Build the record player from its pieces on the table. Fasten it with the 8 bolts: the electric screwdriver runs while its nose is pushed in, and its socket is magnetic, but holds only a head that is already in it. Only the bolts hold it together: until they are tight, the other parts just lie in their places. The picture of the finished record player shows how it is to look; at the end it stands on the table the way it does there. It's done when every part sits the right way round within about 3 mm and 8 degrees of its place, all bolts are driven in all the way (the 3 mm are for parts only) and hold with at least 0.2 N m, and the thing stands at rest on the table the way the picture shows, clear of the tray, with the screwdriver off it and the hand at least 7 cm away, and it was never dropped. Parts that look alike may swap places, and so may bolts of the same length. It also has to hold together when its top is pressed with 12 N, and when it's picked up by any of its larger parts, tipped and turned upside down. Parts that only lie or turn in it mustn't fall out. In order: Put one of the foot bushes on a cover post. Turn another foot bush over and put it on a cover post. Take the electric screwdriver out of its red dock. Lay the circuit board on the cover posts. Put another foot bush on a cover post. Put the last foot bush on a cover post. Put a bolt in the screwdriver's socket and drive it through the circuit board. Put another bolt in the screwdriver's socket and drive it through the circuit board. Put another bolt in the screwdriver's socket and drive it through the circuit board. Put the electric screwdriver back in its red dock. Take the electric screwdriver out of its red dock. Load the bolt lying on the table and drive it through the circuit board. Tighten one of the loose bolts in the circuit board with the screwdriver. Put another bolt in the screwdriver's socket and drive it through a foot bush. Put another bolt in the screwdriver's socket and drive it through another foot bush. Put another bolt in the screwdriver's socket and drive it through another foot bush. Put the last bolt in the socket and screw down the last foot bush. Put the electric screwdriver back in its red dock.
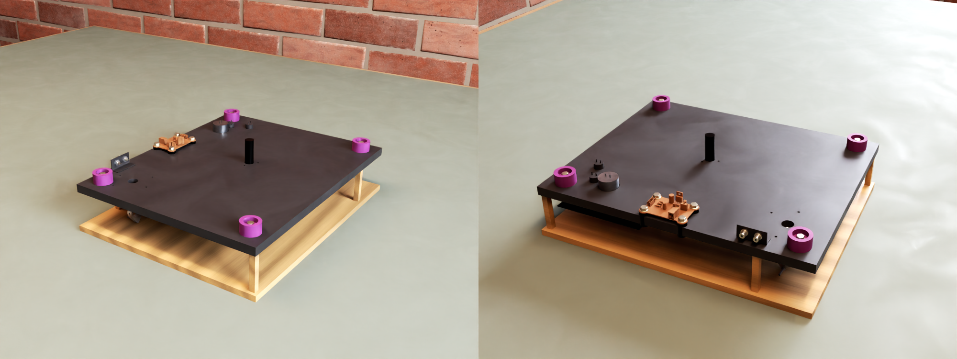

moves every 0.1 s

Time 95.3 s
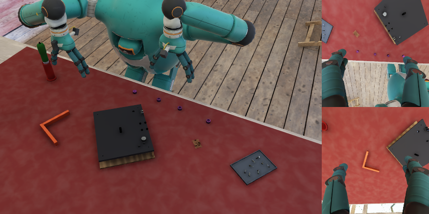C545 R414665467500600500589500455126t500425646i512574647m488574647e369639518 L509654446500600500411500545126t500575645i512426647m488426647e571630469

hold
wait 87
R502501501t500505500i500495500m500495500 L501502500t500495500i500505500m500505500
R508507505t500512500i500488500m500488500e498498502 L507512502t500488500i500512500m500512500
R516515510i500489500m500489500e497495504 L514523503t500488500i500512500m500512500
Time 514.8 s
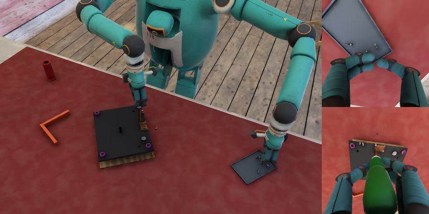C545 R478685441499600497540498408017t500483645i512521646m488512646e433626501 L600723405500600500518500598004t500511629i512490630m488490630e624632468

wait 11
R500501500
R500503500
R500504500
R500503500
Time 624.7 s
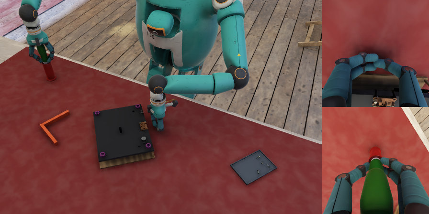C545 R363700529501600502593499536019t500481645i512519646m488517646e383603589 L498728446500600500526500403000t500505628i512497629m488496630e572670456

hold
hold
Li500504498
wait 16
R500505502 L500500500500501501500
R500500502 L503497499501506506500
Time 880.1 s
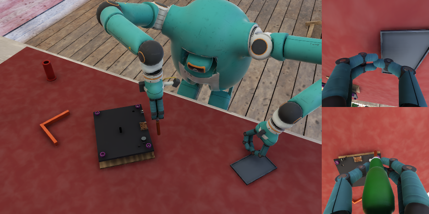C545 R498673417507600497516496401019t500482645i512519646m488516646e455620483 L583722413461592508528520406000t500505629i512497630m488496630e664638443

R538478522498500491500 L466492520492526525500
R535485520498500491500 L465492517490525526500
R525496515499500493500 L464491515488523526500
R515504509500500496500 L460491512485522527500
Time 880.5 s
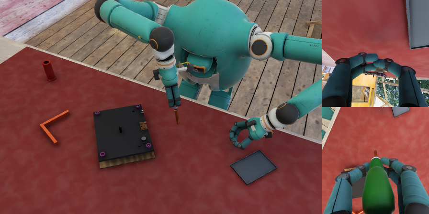C545 R511669425518598494515491402019t500482645i512519646m488516646e453617486 L567717421433573514486506401000t500505629i512497630m488496630e665638443

R506507503 L458491510484520527500
R502505499 L458492509482518527500e497537487
R500502499 L457492507480516528500m500503498
L456493505478514528500
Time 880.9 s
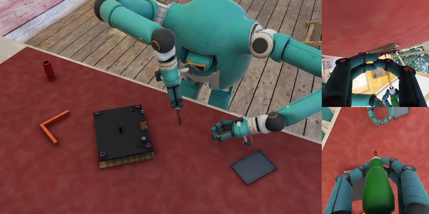C545 R512671425518598494515491402019t500482645i512519646m488516646e453616486 L547713424412544518466469411000t500504629i512497630m488496630e664655438

L455494503478512527500
L455491500478509527500e482574497
L457492498479506525500
R500499501 L462492496481503522500
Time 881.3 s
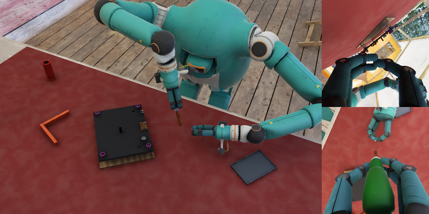C545 R512671425518598494515492402019t500482645i512519646m488516646e453618485 L527709424403513521476431432000t500504629i512497630m488496630e656687437

L466491495483501520500
L477497497489501514500
L491499499
L499499500499499501500
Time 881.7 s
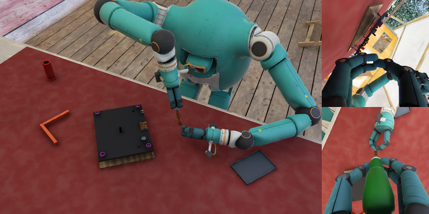C545 R512671425518598494515492402019t500482645i512519646m488516646e453618486 L520707423402500521488419442000t500504629i512497630m488496630e646703439

hold
hold
hold
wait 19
R500500500
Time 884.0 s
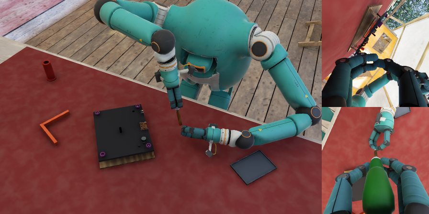C545 R512671425518598494515492402019t500482645i512519646m488516646e453618486 L520707423402500520488420442000t500504629i512497630m488496630e646703440

R501502500
R503504500
R503505501e501499500
R503505501
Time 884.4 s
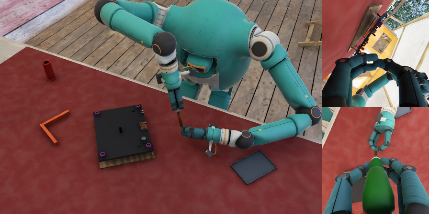C545 R513673425518598494515492402019t500482645i512519646m488516646e453618485 L520707423402500520488420442000t500504629i512497630m488496630e646703440

R502504501
R500503500
hold
R500499500
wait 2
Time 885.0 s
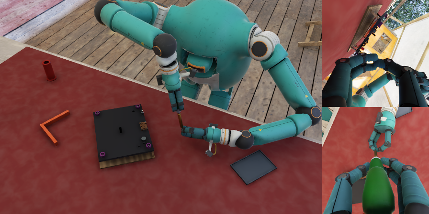C545 R514675425518598494515491402019t500482645i512519646m488516646e453619485 L520707423402500520488420442000t500504629i512497630m488496630e646703440

hold
R500500500
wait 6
R501500500
hold
R500501500
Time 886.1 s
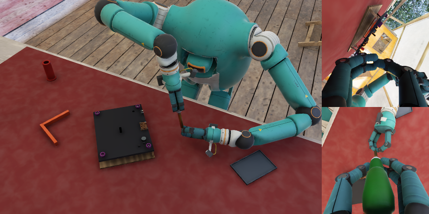C545 R514675425518598494515492402019t500482645i512519646m488516646e453619485 L520707423402500520488420442000t500504629i512497630m488496630e646703440

hold
hold
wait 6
R501499501
R502499501
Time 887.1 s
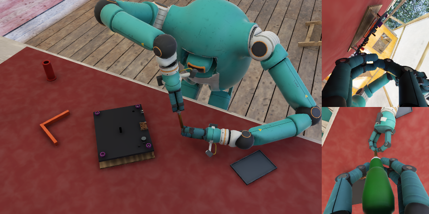C545 R514675425519598494515491402019t500482645i512519646m488516646e453619485 L520707423402500520488420442000t500504629i512497630m488496630e646703440

R502499500
R503499500
R505498499500500502500 Lm500504498
R508497498501500507500
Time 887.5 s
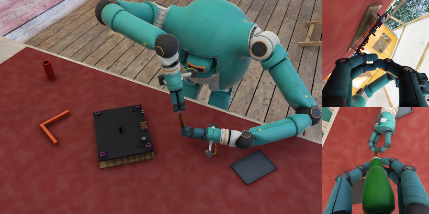C545 R515675425517598494515492402019t500482645i512519646m488516646e455618484 L520707423402500520488419442000t500504629i512497630m488496630e646703440

R510497498501497510500
R512498498501493510500
R510499498501483509500
R507499498500470508500e517499492
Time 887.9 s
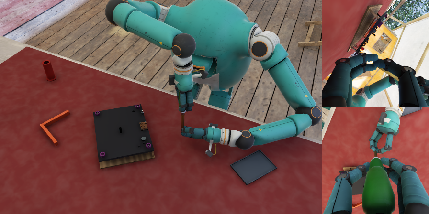C545 R519674424503600497530497405019t500482645i512519646m488516646e465616479 L520707423402500520488420442000t500504629i512497630m488496630e646703440

R504500498499460505500
R502500499499453502500
R500500499500451501500e497509497
R500500498500450500500
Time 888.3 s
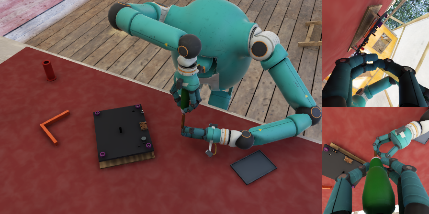C545 R520674424500600497583499444019t500482645i512519646m488516646e466619477 L520707423402500520488420442000t500504629i512497630m488497630e646703440

R501499499500450500500e498509497 Lm500503498
R501500499500450500500 Lt500496498
R501499499500450500500e499509496
R501499499500450500500
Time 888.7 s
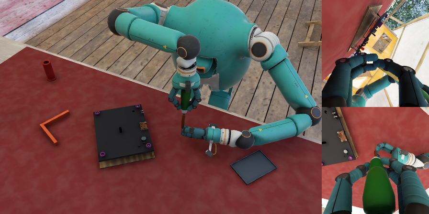C545 R521674423502600498598499518019t500482645i512519646m488516646e465623475 L520707423402500520488419442000t500504629i512497630m488497630e646703439

R501501500500466500500 Lt500497498i500502499
R501501500500490500500
R501499500500503500500
R501497500
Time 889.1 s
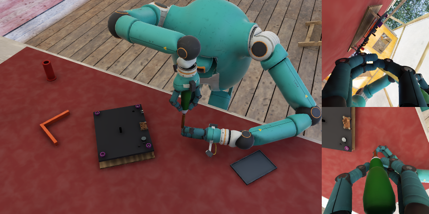C545 R521674423502600499590499543019t500482645i512519646m488516646e466625474 L520707423402500520488420442000t500504629i512497630m488496630e646703440

hold
hold
hold
hold
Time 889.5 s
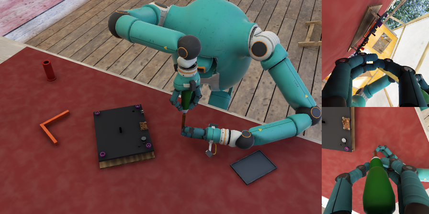C545 R521674423502600499591499542019t500482645i512519646m488516646e466625474 L520707423402500520488420442000t500504629i512497630m488496630e646703440

hold
hold
R499498501
R499497501
hold
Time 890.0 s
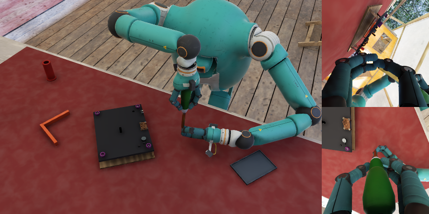C545 R521674423502600499591499542019t500482645i512519646m488516646e466625475 L520707423402500520488420442000t500504629i512497630m488496630e646703440

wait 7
Rm500484494
hold
hold
hold
hold
hold
hold
L502500500
L505500499
L509499498
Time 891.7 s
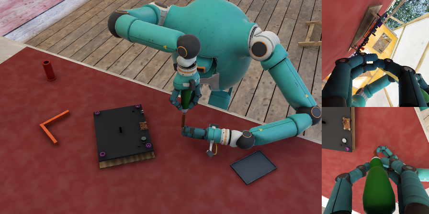C545 R521674423502600499591499542019t500482645i512519646m488516646e466625475 L521707423402500520488420442000t500504629i512497630m488496630e647703440

L513500498500501499500
L520501496504501495500
L528502492509499490500
L535503491515498482500
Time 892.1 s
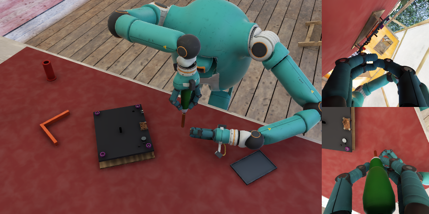C545 R521674423502600499591499542019t500482645i512519646m488516646e465625475 L530707421402507520482425437000t500504629i512497630m488496630e654696441

L538504491521496476500
R500499500 L537504490523493473500
L536504489522491472500
L536505489521489472500
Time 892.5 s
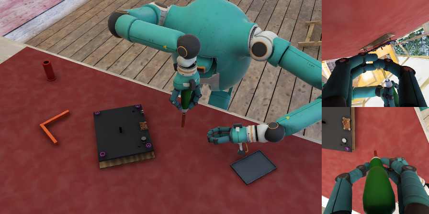C545 R521674423502600499591499542019t500482645i512519646m488516646e466625475 L546710416409538518466460415000t500504629i512497630m488497630e663665437

L536505489521487472500
L535504489520484473500
L535504490518482473500
L535505490516480473500
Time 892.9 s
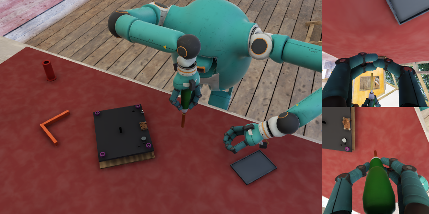C545 R521674423502600499591499542019t500482645i512519646m488516646e466625475 L562713411428568515480500402000t500504629i512497630m488497630e663645439

L535505488515478473500
L535506488513476474500m500503499
L536506488511475475500
L536506490508474475500
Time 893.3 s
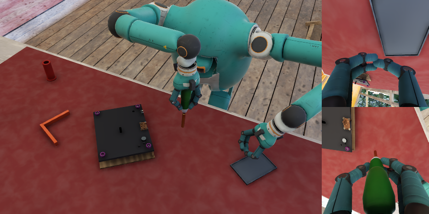C545 R521674423502600499591499542019t500482645i512519646m488516646e466625475 L579716406455589509520520404000t500504629i512497630m488497630e663640441

L536507490506472475500m500502499
L534508490504472476500
L532510490501472477500
L526513491499477481500
